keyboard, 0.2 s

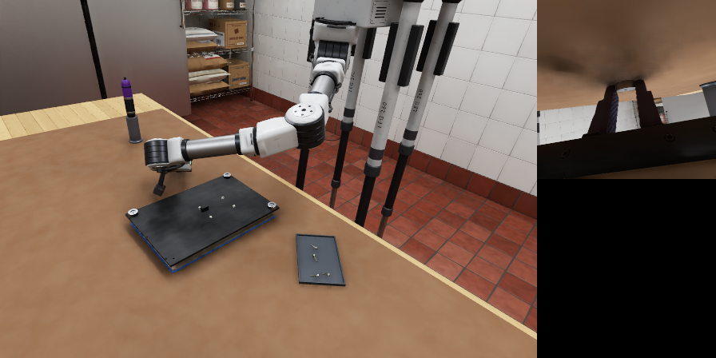R -254 513 877, -3 62 79, -100 0 -4, 22. Base. Camera 529, 3 52 85, 100 -6 0

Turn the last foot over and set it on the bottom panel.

> r5 w1 x7
